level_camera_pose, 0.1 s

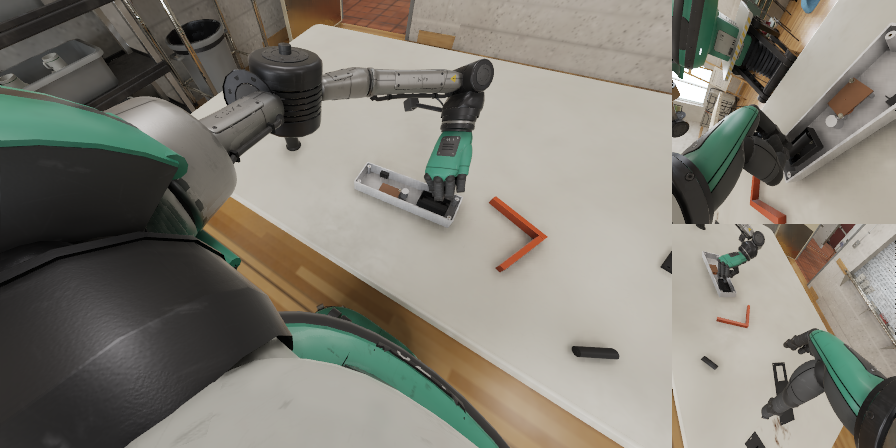R 531 176 -27, 0 100 0, -10 0 100, 96, tips 15 -12 123, 21 102 125, 4 106 125, -13 106 121, -28 105 102. L 198 437 306, 25 95 -21, 54 4 84, 0, tips 21 -44 80, 18 -47 124, 6 -44 75, -10 -40 66, -22 -39 60. Base. Head 35 54. Camera 492, -8 87 48, 100 9 0
R633544243500600500490500600096t500500500i500500500m500500500r500500500l500500500 L550609326525595479554504584000t500500500i500500500m500500500r500500500l500500500 B500500500 E500500

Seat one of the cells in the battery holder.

Ri501503499 L550611327522594476553509584000i500499500
